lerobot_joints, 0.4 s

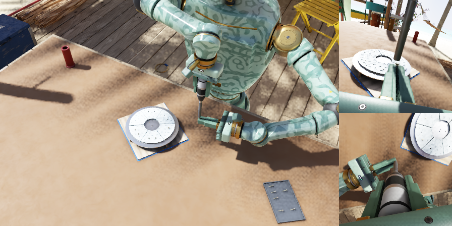R joints 138 -1 -101 79 157 -104 107, 475 65 273, 0 1 -100, 1 -100 -1, 33. L joints 62 58 -73 114 -27 32 -111, 470 74 119, 15 -99 -7, -99 -15 1, 2. Torso joints 201. Base. Camera 1157 340 976, -57 -34 -75, -51 86 0
{"right_j1.pos": 137.8, "right_j2.pos": -0.7, "right_j3.pos": -101.2, "right_j4.pos": 78.9, "right_j5.pos": 157.5, "right_j6.pos": -104.4, "right_j7.pos": 107.3, "right_grip.pos": 30, "left_j1.pos": 61.7, "left_j2.pos": 58.5, "left_j3.pos": -72.7, "left_j4.pos": 113.9, "left_j5.pos": -26.6, "left_j6.pos": 31.6, "left_j7.pos": -110.7, "left_grip.pos": 2, "t1.pos": 200.7, "forward.pos": 0.0, "left.pos": 0.0, "turn_left.pos": 0.0}

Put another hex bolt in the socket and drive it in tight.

{"right_j1.pos": 136.9, "right_j2.pos": -0.1, "right_j3.pos": -101.5, "right_j4.pos": 81.2, "right_j5.pos": 155.5, "right_j6.pos": -102.4, "right_j7.pos": 107.7, "right_grip.pos": 21, "left_j1.pos": 61.8, "left_j2.pos": 58.5, "left_j3.pos": -72.8, "left_j4.pos": 114.0, "left_j5.pos": -26.6, "left_j6.pos": 31.4, "left_j7.pos": -110.6, "left_grip.pos": 5, "t1.pos": 200.7, "forward.pos": 0.0, "left.pos": 0.0, "turn_left.pos": 0.0}
